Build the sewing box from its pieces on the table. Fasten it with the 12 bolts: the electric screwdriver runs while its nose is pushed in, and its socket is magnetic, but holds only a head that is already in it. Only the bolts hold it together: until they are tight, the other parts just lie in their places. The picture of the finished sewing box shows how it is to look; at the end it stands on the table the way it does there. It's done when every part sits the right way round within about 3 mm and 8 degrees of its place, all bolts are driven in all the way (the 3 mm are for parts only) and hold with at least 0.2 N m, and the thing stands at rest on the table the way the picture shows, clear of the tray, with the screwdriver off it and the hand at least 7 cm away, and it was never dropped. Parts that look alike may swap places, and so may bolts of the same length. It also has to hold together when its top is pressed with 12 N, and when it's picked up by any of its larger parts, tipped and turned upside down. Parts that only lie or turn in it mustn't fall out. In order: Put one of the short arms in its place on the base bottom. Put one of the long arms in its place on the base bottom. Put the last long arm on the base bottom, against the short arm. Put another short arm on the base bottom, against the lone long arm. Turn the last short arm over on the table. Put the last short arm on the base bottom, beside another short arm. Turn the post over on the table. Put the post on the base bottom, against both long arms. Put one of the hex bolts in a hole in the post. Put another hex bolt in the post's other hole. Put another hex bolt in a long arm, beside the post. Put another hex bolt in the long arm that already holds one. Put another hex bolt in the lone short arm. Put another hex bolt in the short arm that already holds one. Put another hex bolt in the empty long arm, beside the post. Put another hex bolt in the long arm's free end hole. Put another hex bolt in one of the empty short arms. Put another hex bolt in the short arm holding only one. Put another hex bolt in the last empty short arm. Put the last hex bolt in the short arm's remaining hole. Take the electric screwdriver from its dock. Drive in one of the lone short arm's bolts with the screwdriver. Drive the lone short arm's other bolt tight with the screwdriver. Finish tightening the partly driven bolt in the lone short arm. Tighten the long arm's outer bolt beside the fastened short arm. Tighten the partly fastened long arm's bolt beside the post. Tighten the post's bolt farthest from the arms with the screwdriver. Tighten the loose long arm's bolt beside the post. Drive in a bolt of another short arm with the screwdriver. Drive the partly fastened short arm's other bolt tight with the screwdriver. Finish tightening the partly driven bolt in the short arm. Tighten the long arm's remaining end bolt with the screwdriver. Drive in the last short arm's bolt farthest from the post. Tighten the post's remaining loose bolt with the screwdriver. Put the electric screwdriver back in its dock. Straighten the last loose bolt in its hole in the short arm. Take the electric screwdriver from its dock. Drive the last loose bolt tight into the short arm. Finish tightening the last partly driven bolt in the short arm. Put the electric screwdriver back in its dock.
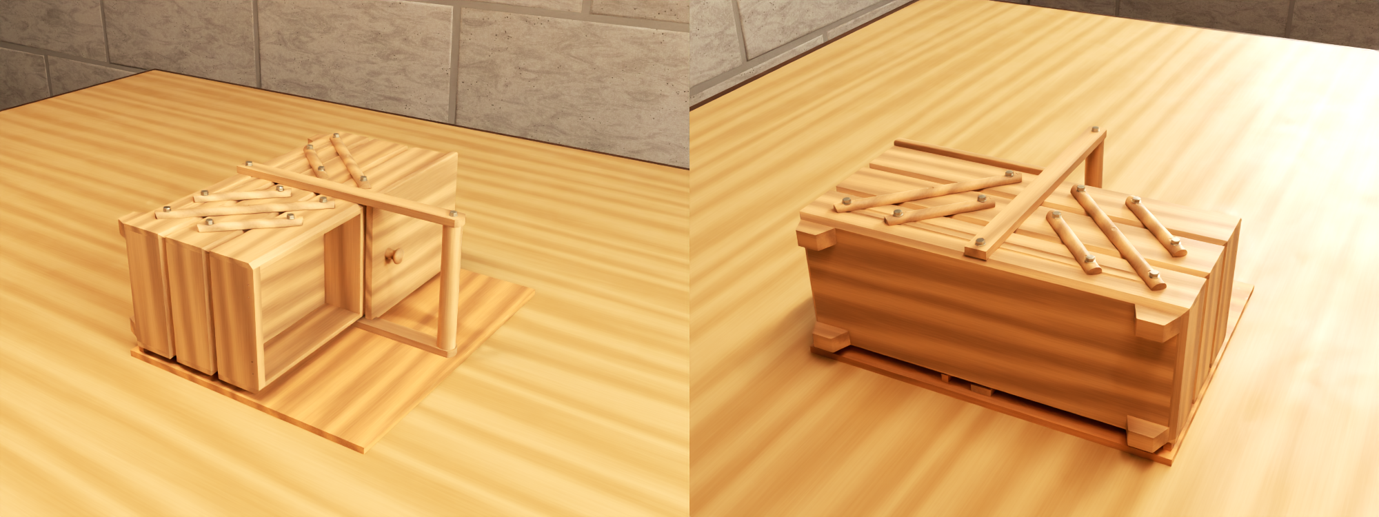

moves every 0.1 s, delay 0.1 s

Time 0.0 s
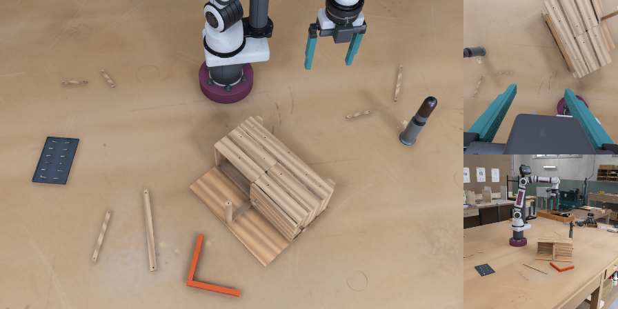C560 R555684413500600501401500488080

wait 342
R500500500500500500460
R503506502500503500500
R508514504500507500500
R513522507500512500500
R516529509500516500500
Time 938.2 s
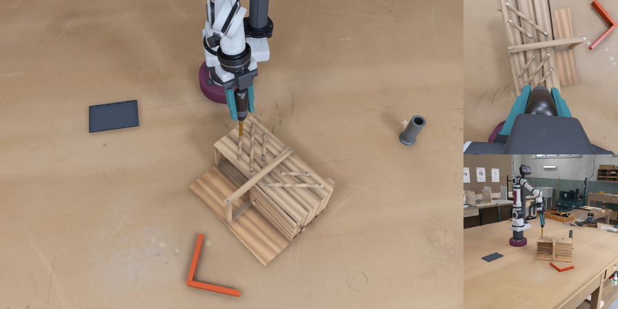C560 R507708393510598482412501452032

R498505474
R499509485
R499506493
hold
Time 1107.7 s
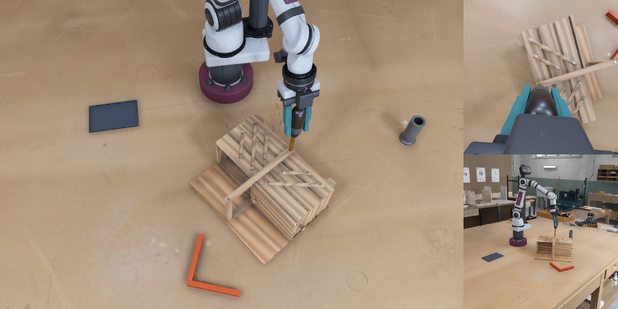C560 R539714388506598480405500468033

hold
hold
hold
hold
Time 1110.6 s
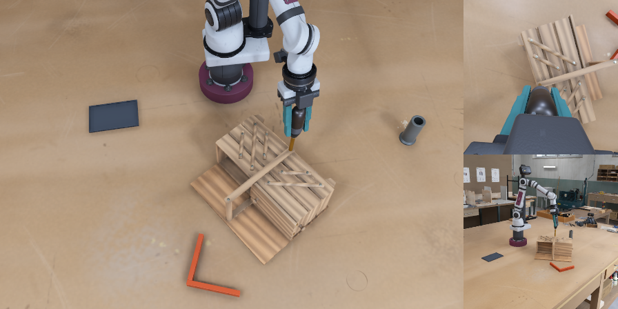C560 R539714388506598480405500468033

hold
hold
hold
hold
hold
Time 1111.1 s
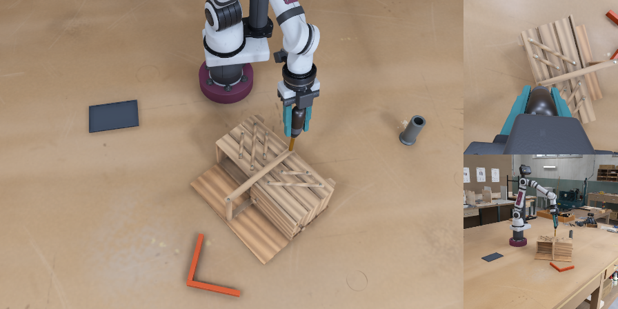C560 R539714388506598480405500468033

hold
hold
hold
hold
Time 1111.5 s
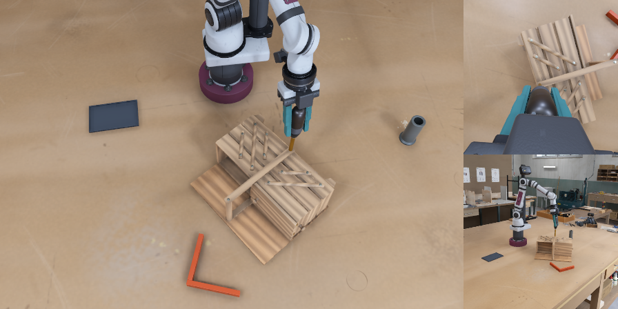C560 R539714388506598480405500468033

hold
hold
hold
hold
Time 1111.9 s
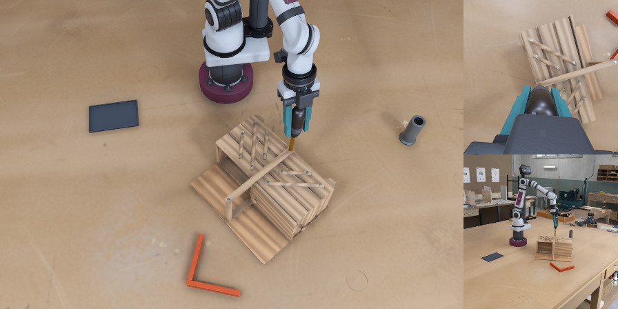C560 R539714388506598480405500468033

hold
hold
hold
hold
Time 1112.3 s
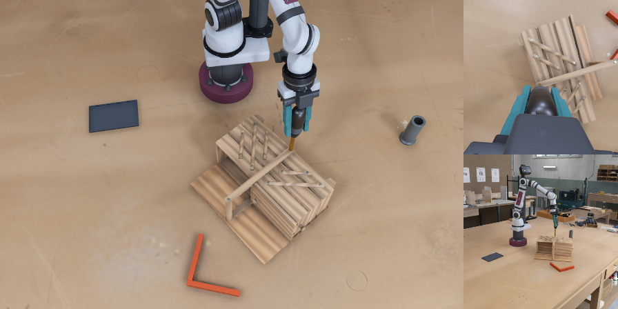C560 R539714388506598480405500468033

hold
hold
hold
hold
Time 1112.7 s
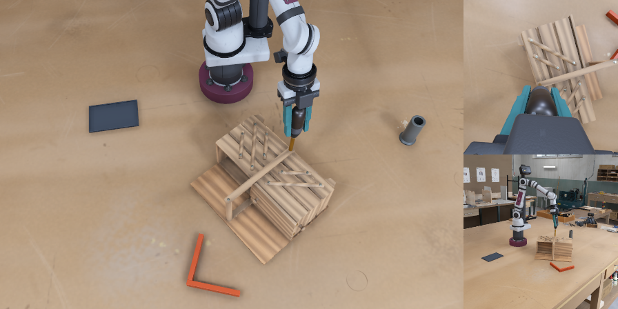C560 R539714388506598480405500468033

hold
hold
hold
hold
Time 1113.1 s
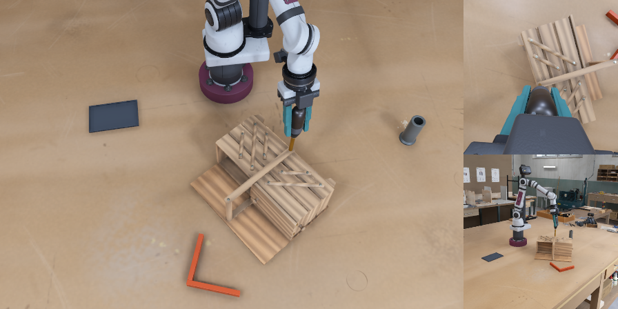C560 R539714388506598480405500468033

hold
hold
hold
hold
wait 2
